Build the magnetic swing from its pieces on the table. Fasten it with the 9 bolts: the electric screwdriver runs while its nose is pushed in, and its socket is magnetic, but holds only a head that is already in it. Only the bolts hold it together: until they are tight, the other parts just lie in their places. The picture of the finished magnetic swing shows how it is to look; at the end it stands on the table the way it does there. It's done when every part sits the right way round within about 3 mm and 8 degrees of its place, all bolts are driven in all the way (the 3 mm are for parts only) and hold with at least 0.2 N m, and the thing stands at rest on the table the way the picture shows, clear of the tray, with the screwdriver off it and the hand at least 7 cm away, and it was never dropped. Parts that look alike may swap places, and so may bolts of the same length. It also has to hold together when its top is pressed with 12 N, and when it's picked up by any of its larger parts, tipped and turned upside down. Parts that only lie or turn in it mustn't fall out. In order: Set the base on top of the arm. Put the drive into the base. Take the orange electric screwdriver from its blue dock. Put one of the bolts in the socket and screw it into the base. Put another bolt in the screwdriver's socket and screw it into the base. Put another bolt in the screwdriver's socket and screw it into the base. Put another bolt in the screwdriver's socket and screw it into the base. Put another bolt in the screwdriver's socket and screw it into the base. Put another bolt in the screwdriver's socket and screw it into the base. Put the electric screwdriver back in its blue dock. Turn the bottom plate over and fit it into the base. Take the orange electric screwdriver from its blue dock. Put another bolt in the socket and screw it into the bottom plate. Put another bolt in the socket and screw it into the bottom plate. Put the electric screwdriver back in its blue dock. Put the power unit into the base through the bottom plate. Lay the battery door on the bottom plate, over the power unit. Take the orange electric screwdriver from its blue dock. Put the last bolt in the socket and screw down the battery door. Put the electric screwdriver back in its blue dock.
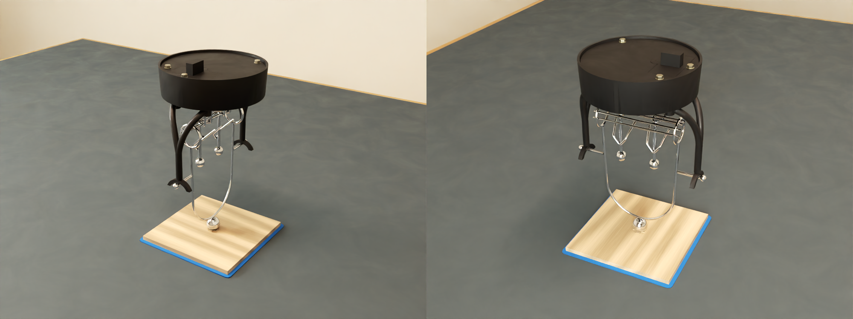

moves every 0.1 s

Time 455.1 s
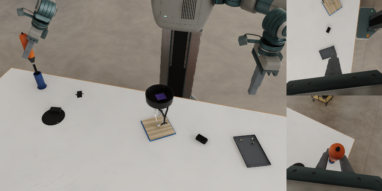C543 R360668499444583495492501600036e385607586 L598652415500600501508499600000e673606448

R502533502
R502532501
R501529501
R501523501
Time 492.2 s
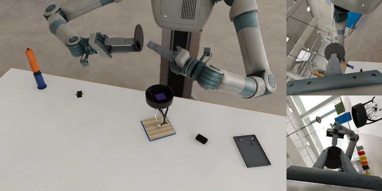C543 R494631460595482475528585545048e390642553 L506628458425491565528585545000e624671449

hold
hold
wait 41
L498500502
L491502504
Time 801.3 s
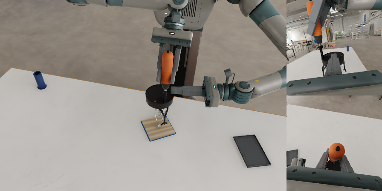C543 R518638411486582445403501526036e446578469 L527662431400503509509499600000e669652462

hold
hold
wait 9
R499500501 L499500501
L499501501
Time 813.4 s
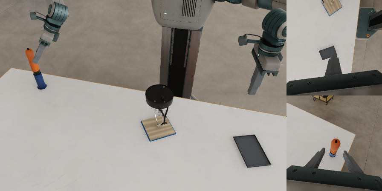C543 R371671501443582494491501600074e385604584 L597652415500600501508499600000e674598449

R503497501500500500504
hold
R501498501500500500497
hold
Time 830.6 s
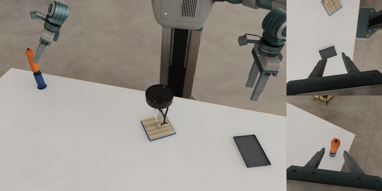C543 R371670501443582494491501600075e385604584 L597652415500600501508499600060e674598449

hold
hold
hold
hold
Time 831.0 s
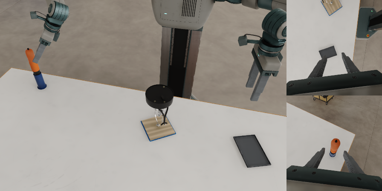C543 R371670501443582494491501600075e385604584 L597652415500600501508499600060e674598449

hold
hold
hold
hold
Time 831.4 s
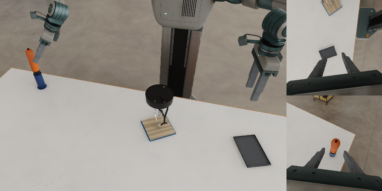C543 R371670501443582494491501600075e385604584 L598652415500600501508499600060e674598449

done
